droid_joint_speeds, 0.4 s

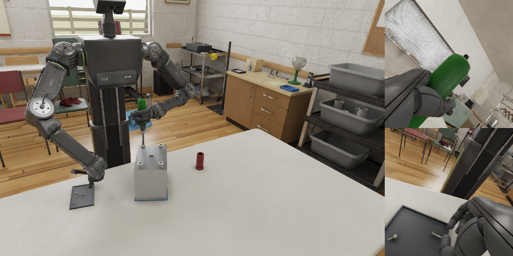R joints 54 34 -105 70 -79 75 63, 336 -222 22, -11 -22 -97, -90 43 0, 4, tips 15 27 90, 15 51 92, 5 37 62, -8 34 56, -18 32 50. L joints 9 44 -59 126 81 20 29, 362 -19 352, 7 -99 11, -97 -10 -23, 0, tips 14 -45 102, 17 -65 105, 4 -39 104, -10 -50 102, -23 -51 91. Torso joints 856. Base. Camera 1340 -369 791, -74 51 -44, 54 84 5

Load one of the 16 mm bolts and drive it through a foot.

[0.00, 0.00, 0.00, 0.00, 0.00, 0.00, 0.00, 0.95, 0.000, 0.000, 0.000, 0.000, 0.000, 0.000, 0.000, 0.000, 0.000, 0.000, 0.000, 0.000, 0.000, 0.000, 0.000, 0.02, 0.01, -0.05, -0.05, -0.11, 0.05, 0.11, 1.00, 0.000, 0.000, 0.000, 0.000, 0.000, 0.000, 0.000, 0.000, 0.000, 0.000, 0.000, 0.000, 0.000, 0.000, 0.000, 0.000, 0.000, 0.000, 0.000]
